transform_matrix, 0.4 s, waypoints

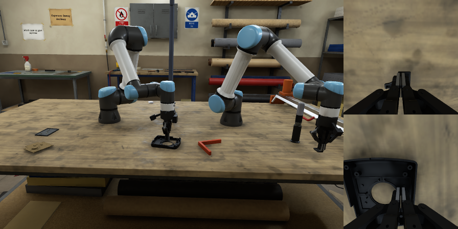R 401 1 792, 1 0 -100, -98 19 -1, 1. L 556 736 822, 0 0 -100, 2 -100 0, 1. Camera 1589 66 1260, -96 -3 -28, -4 100 1
right matrix: -0.194 -0.981 0.007 0.401 -0.981 0.194 -0.001 0.001 0.000 -0.007 -1.000 0.792; gripper: 0.001
left matrix: 1.000 0.021 -0.003 0.556 0.021 -1.000 -0.002 0.736 -0.003 0.002 -1.000 0.822; gripper: 0.001

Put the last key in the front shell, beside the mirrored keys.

right gripper: 0.015
left matrix: 1.000 0.021 -0.003 0.556 0.021 -1.000 -0.002 0.736 -0.003 0.001 -1.000 0.822; gripper: 0.000
